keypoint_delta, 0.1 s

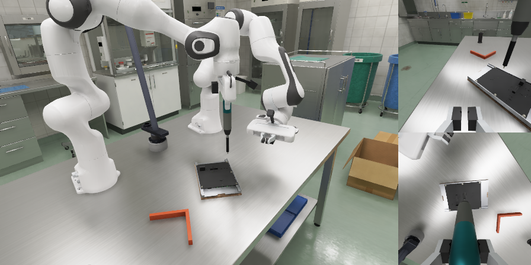R 86 261 830, 0 100 0, 3 0 -100, 31. L 251 443 881, -54 23 -81, -83 1 56, 8. Camera 585, -2 41 91, 100 5 0

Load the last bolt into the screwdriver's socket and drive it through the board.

R455520498500500469497499531 L500500500496500502503500497
